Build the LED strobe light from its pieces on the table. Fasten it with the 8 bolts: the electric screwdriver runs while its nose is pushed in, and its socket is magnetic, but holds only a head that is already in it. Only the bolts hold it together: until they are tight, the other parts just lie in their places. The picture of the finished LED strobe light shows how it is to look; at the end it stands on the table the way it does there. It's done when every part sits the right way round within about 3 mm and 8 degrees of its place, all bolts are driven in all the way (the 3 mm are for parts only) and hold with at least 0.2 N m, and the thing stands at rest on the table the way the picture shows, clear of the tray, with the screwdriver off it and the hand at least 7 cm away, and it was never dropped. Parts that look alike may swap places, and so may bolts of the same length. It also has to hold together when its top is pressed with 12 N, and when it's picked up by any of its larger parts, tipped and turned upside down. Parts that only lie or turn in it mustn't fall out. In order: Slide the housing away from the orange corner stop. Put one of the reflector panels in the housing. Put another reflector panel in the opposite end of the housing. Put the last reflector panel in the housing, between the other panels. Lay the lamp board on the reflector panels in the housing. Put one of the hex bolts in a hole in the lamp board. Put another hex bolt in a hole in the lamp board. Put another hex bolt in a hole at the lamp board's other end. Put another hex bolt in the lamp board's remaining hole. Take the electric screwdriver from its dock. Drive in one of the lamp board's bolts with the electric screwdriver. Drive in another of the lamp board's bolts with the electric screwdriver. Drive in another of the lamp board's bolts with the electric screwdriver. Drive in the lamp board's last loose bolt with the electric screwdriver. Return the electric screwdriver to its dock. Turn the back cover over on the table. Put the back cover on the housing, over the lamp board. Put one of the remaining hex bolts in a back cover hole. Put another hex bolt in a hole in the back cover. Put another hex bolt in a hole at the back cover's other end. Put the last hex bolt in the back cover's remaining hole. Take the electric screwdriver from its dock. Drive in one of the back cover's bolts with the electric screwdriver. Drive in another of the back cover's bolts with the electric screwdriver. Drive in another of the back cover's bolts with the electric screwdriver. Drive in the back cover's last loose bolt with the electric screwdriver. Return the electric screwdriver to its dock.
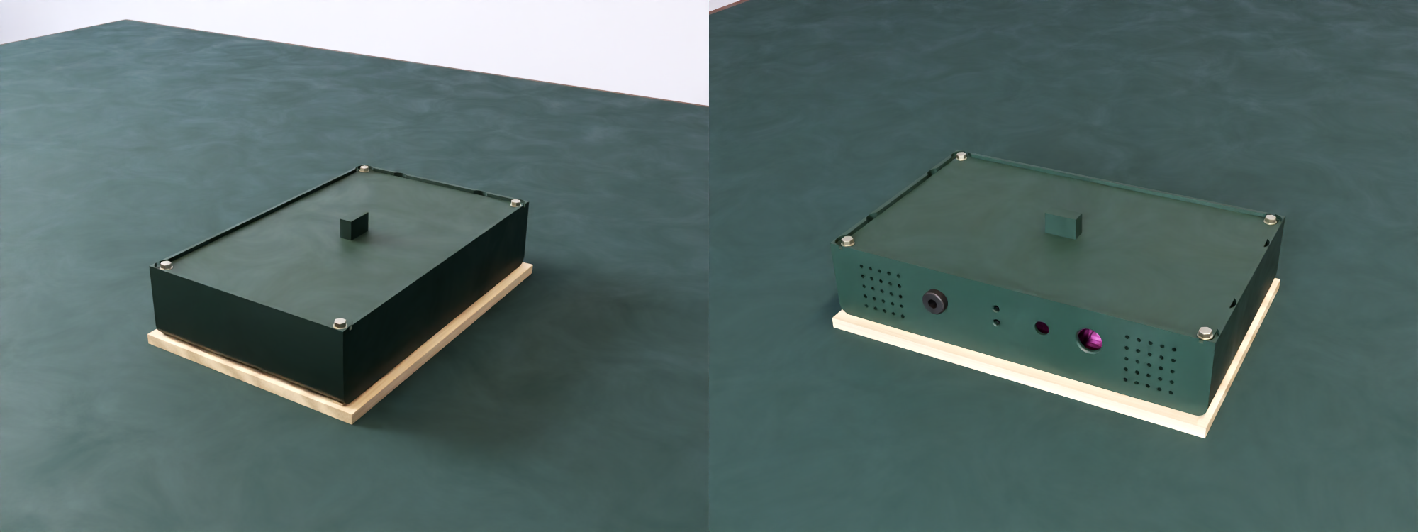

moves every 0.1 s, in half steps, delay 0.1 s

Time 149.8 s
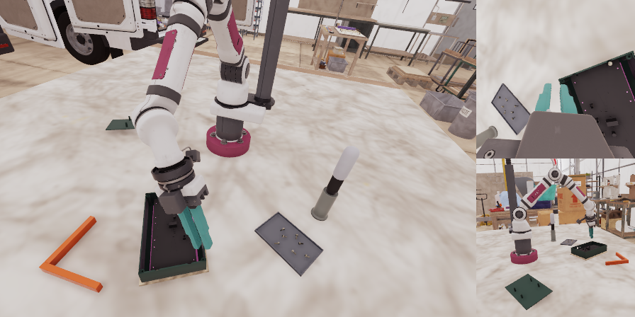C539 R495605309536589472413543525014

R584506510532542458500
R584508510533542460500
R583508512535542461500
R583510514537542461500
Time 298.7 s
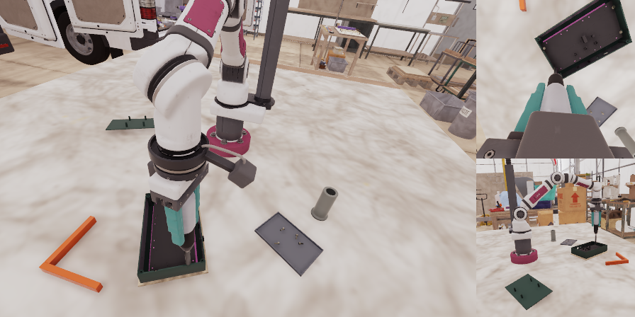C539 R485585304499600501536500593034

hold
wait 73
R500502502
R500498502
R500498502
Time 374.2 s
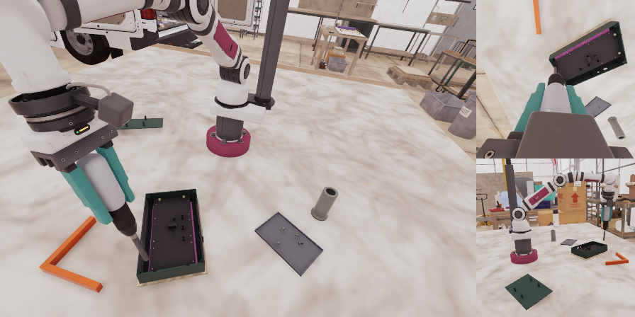C539 R460573303520598492536500593034

R519530496505498507500
R522538495504500509500
R516538493
R507530495
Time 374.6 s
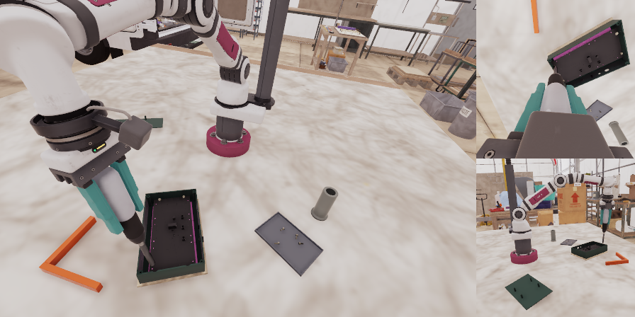C539 R464579303515599495535499594034

R503518497
R502510498
R502504498
R500502498
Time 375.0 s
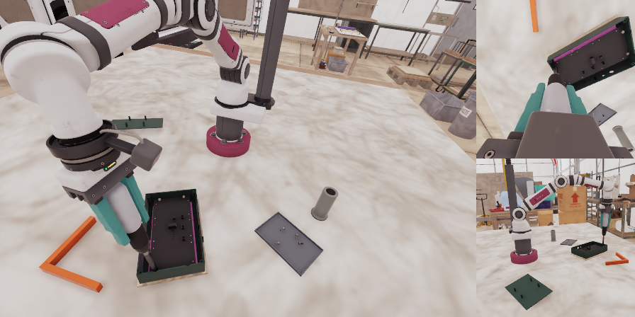C539 R465584302515599495535499593034

R502502498
R503502497502500500500
R505500497503500503500
R505500497504500501500
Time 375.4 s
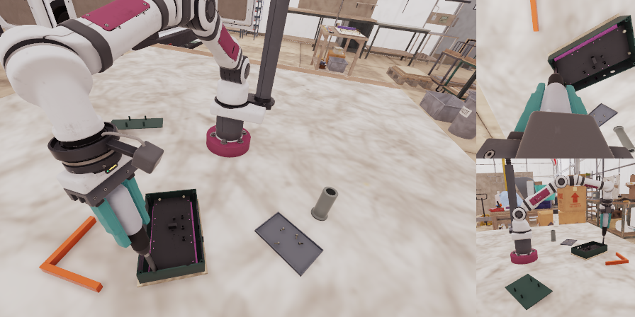C539 R465585301515599496535499593034

R504500499
R506500499504500499500
R510500500503500503500
R514498501500498508500
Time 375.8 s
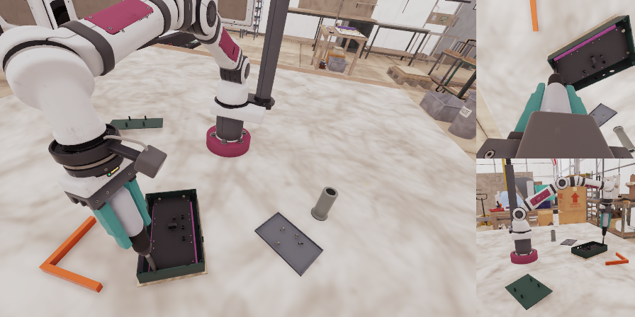C539 R466585301513599498536497593034

R518498502500498510500
R518500502500500510500
R518500502500500510500
R516502500500500510500
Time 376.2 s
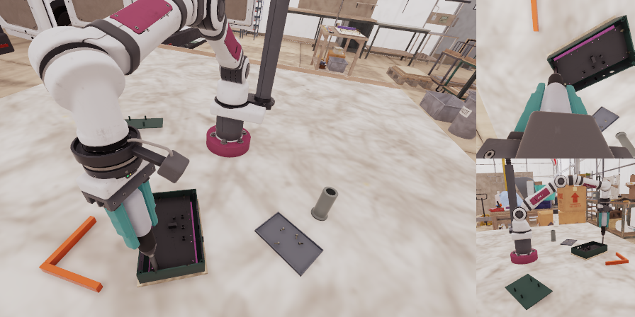C539 R469584301504600498535500594034

R515502497500502510500
R511504496498502508500
R501504494500500502500
R492500490504500493500
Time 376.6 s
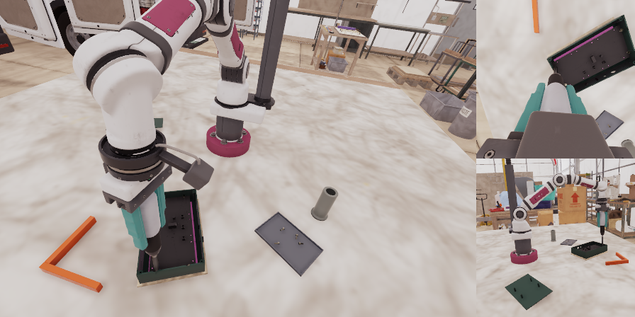C539 R472585301495600498536504593034

R492500492
R497502497
R500502500498500498500
R500502500
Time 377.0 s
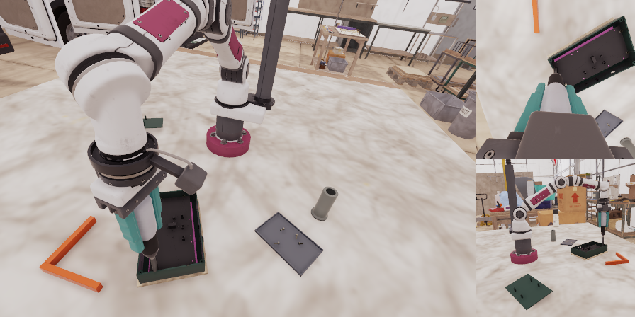C539 R471585300498600500536501593034

hold
hold
hold
hold
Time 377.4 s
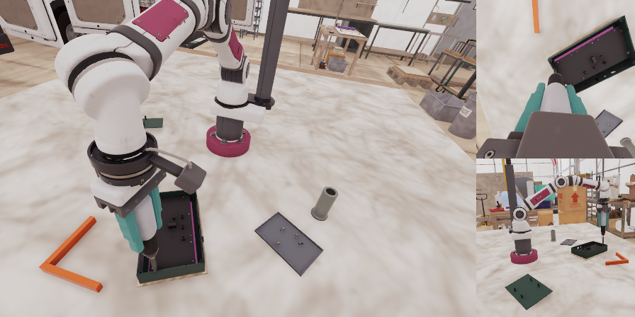C539 R471585300498600500536500593034

hold
hold
hold
hold
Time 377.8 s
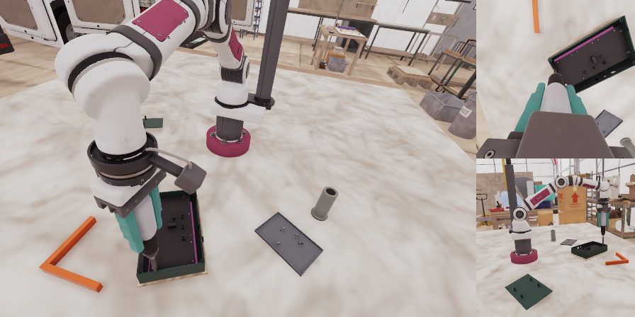C539 R471585300498600500536500593034

hold
hold
hold
hold
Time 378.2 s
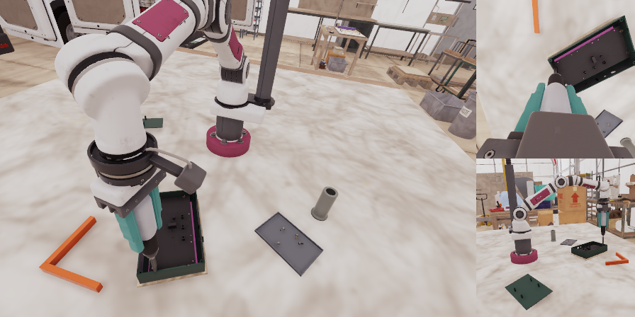C539 R471585300498600500536500593034

hold
hold
hold
hold
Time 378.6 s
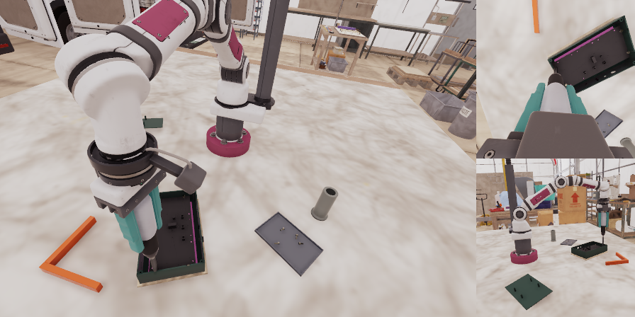C539 R471585300498600500536500593034

hold
hold
hold
hold
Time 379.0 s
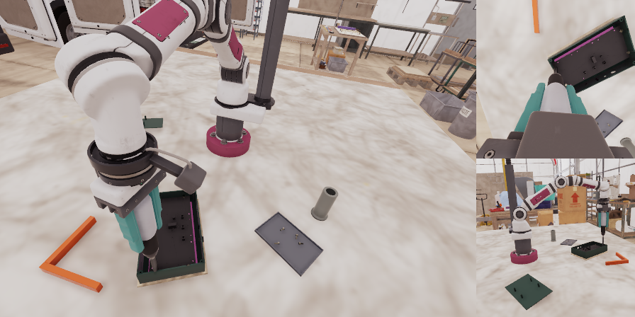C539 R471585300498600500536500593034

hold
hold
hold
hold
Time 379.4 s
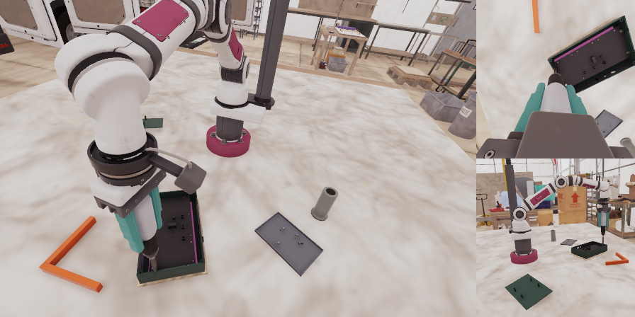C539 R471585300498600500536500593034

hold
hold
hold
hold
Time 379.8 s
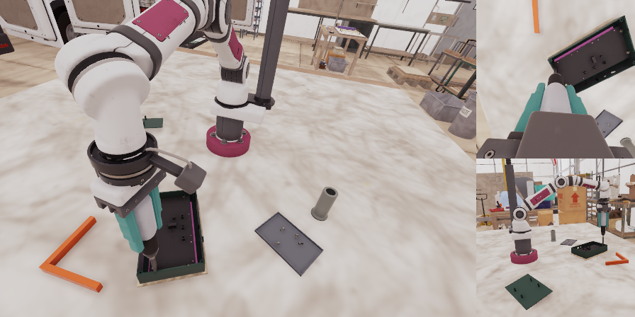C539 R471585300498600500536500593034

hold
hold
hold
hold
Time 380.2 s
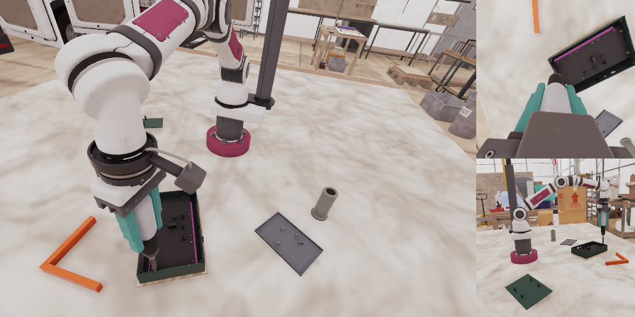C539 R471585300498600500536500593034

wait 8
R500504500
R498506500
R498508500
hold
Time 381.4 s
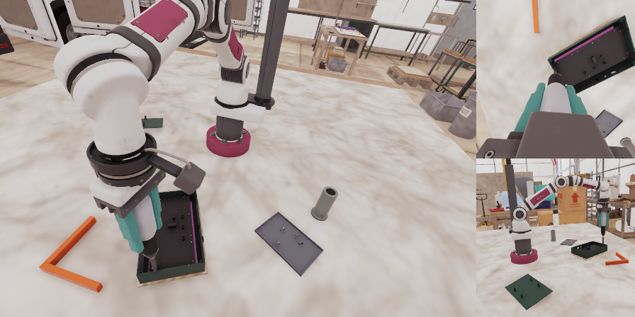C539 R470585300499600500536500593034

R500508500
hold
hold
hold
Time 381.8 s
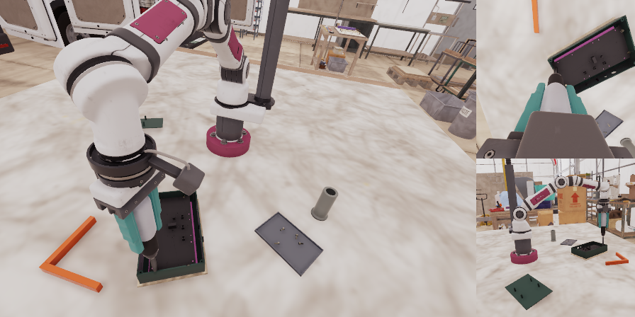C539 R470585300499600500536500593034

hold
R500506500
hold
R500508500
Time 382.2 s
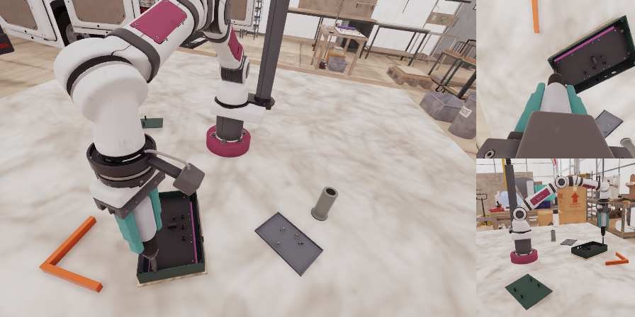C539 R470586300499600500536500593034

hold
hold
hold
R502508500
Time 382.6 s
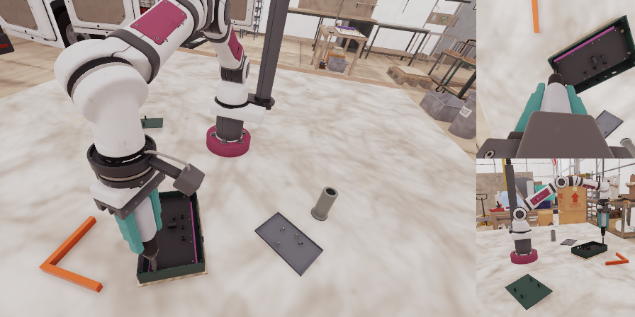C539 R470586300499600500536500593034

hold
R500508500
R500508500
R500510502
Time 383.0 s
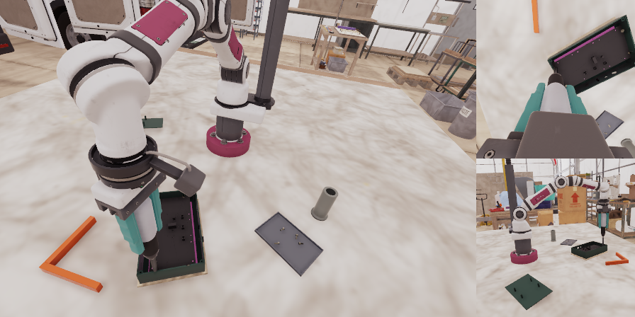C539 R470586300499600500536501593034

hold
hold
R502510500
R502512500
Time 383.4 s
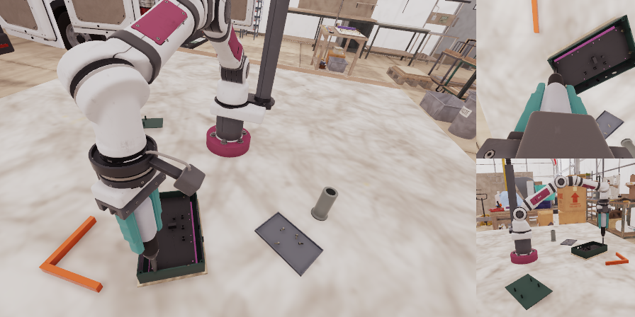C539 R470586300499600500536501593034

hold
R500512502
hold
hold
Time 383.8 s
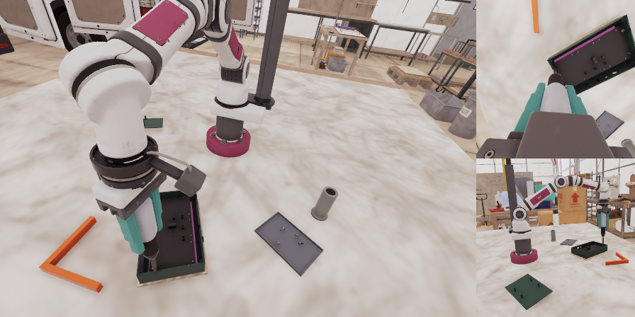C539 R470586300499600499536501593034

hold
hold
hold
hold
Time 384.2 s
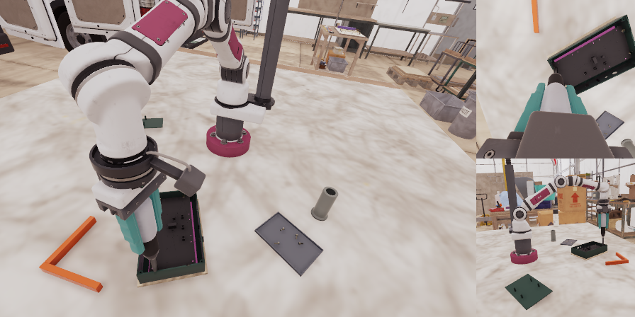C539 R470586300499600499536501593034

hold
hold
hold
hold
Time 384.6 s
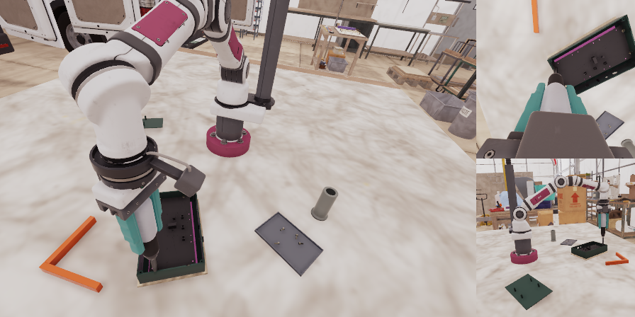C539 R470587300499600499536501593034

hold
hold
hold
hold
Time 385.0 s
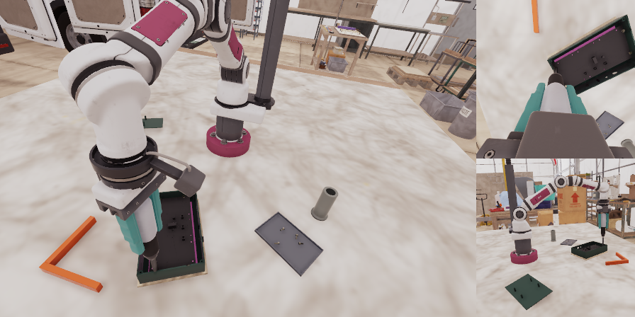C539 R470587300499600499536501593034

hold
hold
hold
hold
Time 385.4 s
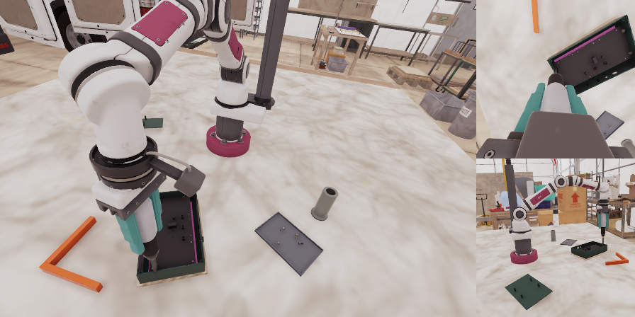C539 R470587300499600499536501593034

hold
hold
hold
hold
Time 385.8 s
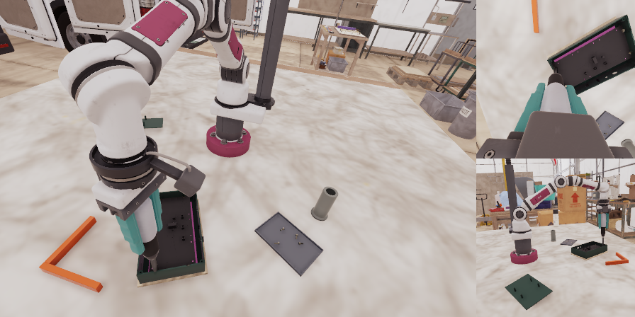C539 R470587300499600499536501593034

hold
hold
hold
hold
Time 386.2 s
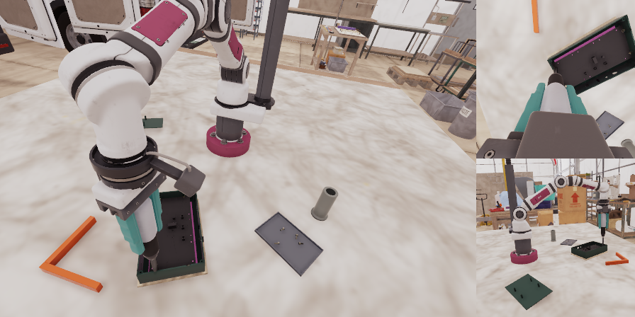C539 R470587300499600499536501593034

hold
hold
hold
hold
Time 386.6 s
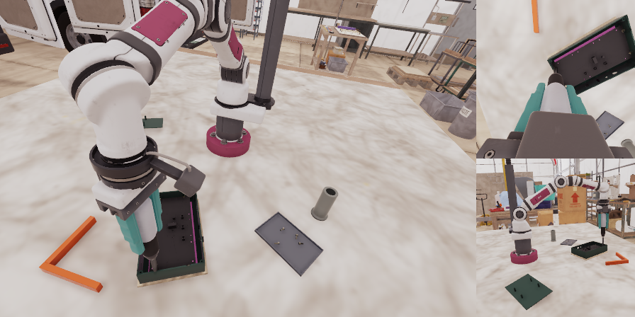C539 R470587300499600499536501593034

hold
hold
hold
hold
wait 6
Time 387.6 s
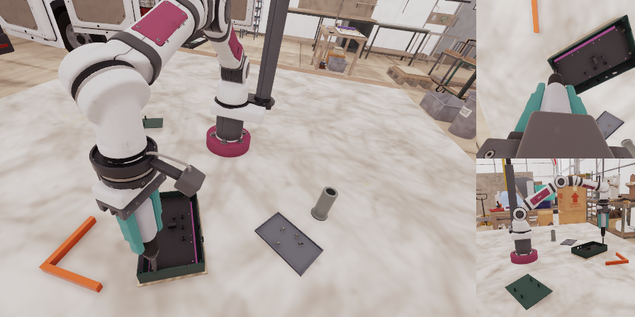C539 R470587300499600499536501593034

hold
hold
hold
hold
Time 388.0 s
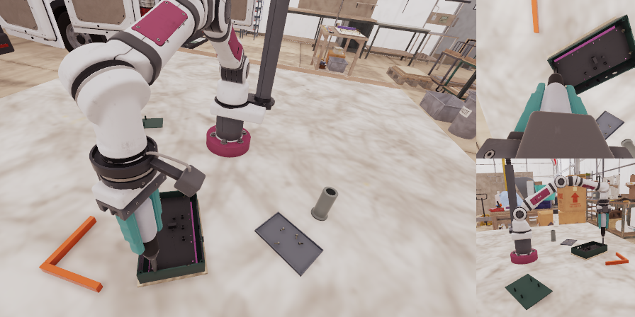C539 R470587300499600499536501593034

hold
hold
hold
hold
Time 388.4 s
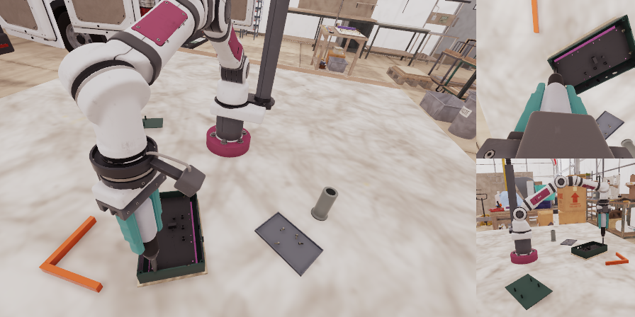C539 R470587300499600499536501593034

hold
hold
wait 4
R500502498
R500496498
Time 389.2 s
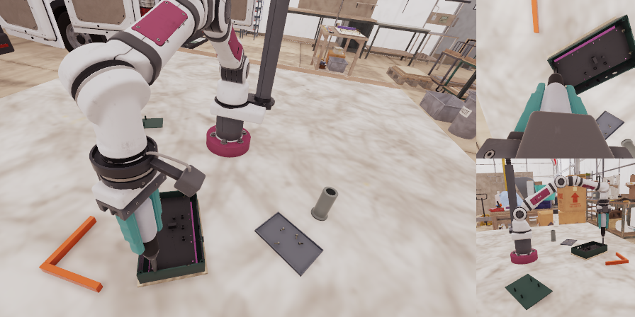C539 R470587300499600499536501593034

R500496498
R500500500
R496500501498500498500
R491500504497500493500
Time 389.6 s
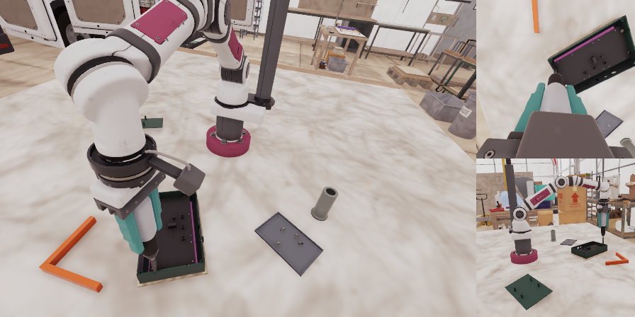C539 R470586300499600500536500593034

R485500505496502489500
R478500507495502485500
R474498508494500482500
R473498510492500480500
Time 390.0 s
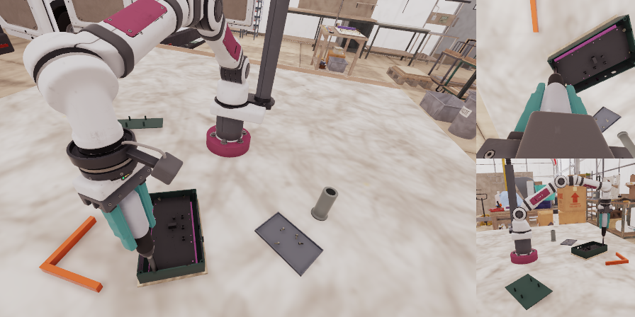C539 R467586301510599496536500593034

R471500510492500482500
R471502510492500480500
R471504510493500478500
R475506511493500478500
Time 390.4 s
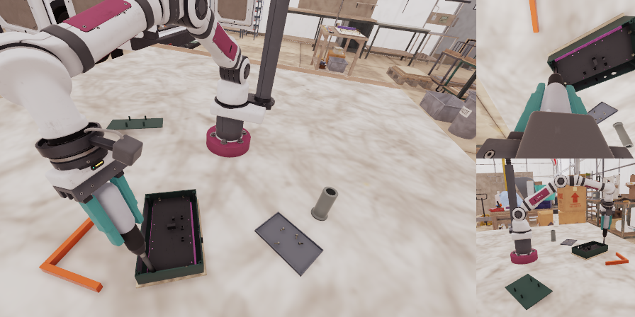C539 R460587303527596489536501593034

R479504510494500482500
R484502509495498485500
R489500506496498489500
R495498503497500493500
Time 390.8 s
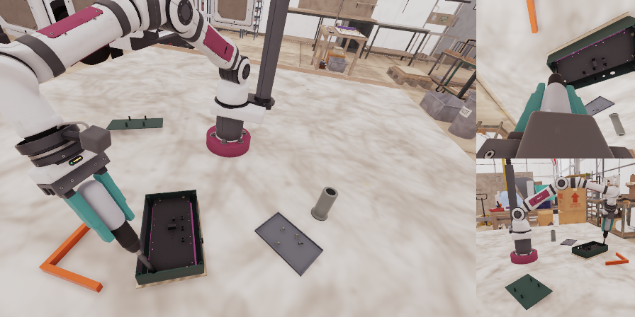C539 R457587304538591485536501593034

R497492503
R498486502
R498478500
R498470500502498502500
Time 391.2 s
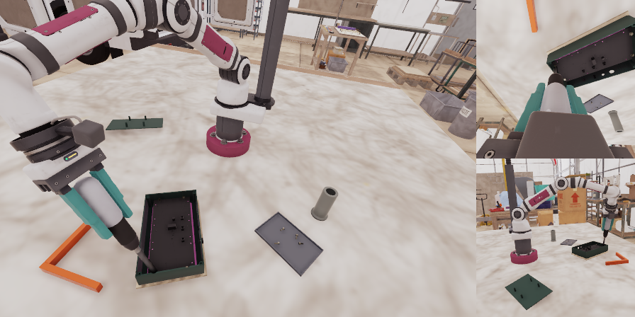C539 R456586305539591484536501593034

R500464502501498504500
R500462502501500504500
R500476502
hold
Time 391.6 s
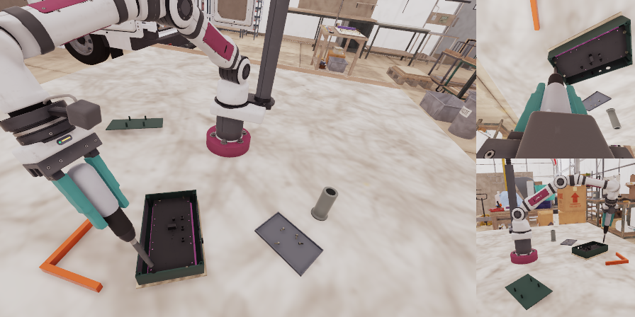C539 R456579305537592485536501593034

R500498500
hold
hold
hold
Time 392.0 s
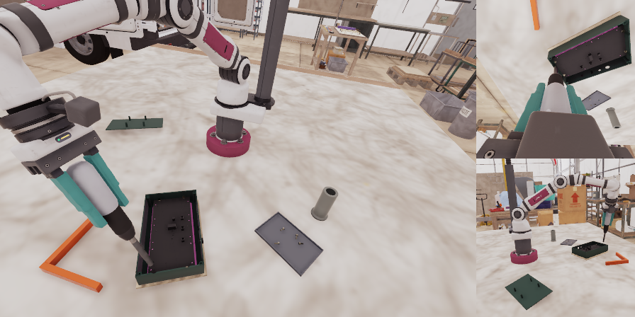C539 R456579305537592485536501593034

hold
hold
hold
R500496502500498500500
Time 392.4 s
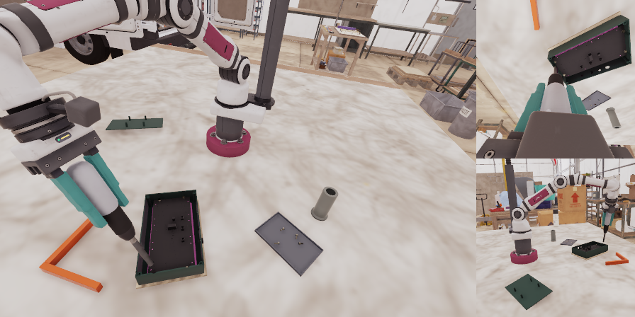C539 R456579305537592485536501593034

R496492507500490500500
R493488515502480502500
R490486528503464507500
R491480541502452509500
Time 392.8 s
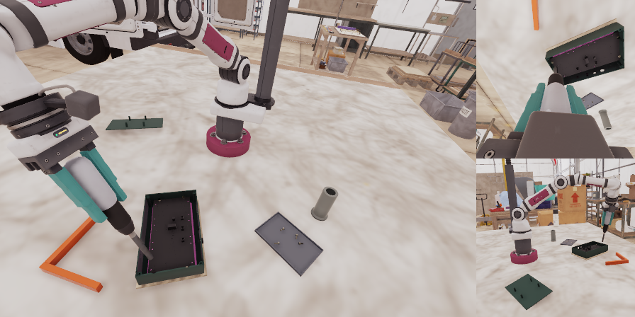C539 R455577307537592489526501596034

R490476553500440510500
R492478564502434511500
R493482570502432511500
R494488572502430509500
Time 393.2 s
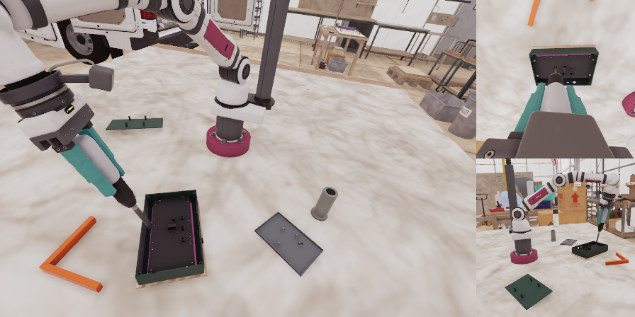C539 R453573320530595505478501598034

R496492575500432508500
R496498573498434508500
R496504565496442507500
R495508552497454505500
